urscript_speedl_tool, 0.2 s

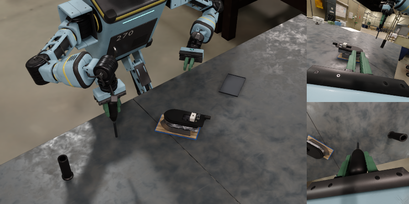R -202 1128 1144, 1 100 -1, -85 0 -52, 35. L 107 1245 1535, -26 3 -97, -97 0 26, 12. Base. Camera 2164, -3 69 72, 100 4 0

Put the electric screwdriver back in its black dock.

speedl(in_tool([-0.021, 0.216, -0.005, 0.01, 0.00, 0.27]), a=5) # right
rq_move(255) # right
speedl(in_tool([0.000, 0.000, 0.000, 0.00, 0.00, 0.00]), a=5) # left
rq_move(228) # left
set_base([0.000, 0.000, 0.00])
